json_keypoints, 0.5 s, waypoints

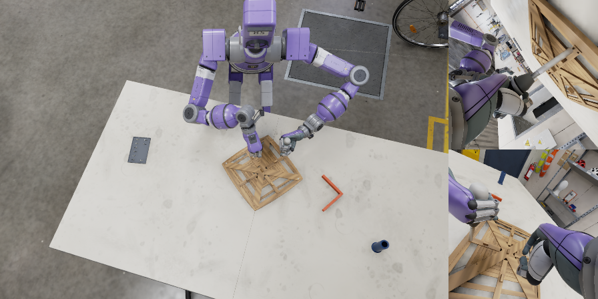R 502 1 137, 0 0 -100, 94 34 0, 0, tips 18 36 106, 18 58 108, 7 44 74, -10 40 66. L 537 136 155, 97 -26 -5, 26 96 5, 0, tips 35 -63 103, 20 -37 69, 6 -35 68, -9 -33 63. Base. Camera 1170 -88 1689, -40 -4 -92, -1 100 -3
{"right": {"points": [501.7, 0.8, 256.6, 492.2, -2.4, 136.6, 511.0, 4.5, 136.6], "thumb": [17.7, 36.4, 106.5], "index": [18.3, 57.9, 108.1], "middle": [6.6, 43.7, 74.1], "ring": [-9.9, 40.1, 66.2]}, "left": {"points": [421.3, 166.8, 160.3, 539.7, 145.5, 155.2, 534.5, 126.2, 154.2], "thumb": [35.4, -63.2, 102.7], "index": [19.7, -36.6, 68.8], "middle": [5.7, -35.4, 68.3], "ring": [-9.4, -32.6, 62.7]}, "base": [0.0, 0.0, 0.000]}

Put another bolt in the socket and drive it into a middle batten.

{"right": {"points": [501.6, 0.8, 256.6, 492.1, -2.4, 136.6, 510.8, 4.4, 136.6], "thumb": [17.7, 37.1, 106.3], "index": [18.2, 57.7, 108.0], "middle": [6.1, 43.4, 73.9], "ring": [-10.0, 40.0, 66.3]}, "left": {"points": [420.0, 167.2, 159.3, 538.5, 146.0, 153.7, 533.3, 126.7, 152.8], "thumb": [34.0, -64.3, 102.3], "index": [20.8, -45.6, 55.9], "middle": [6.4, -43.5, 59.5], "ring": [-10.3, -41.4, 54.3]}, "base": [0.1, 0.1, 0.000]}
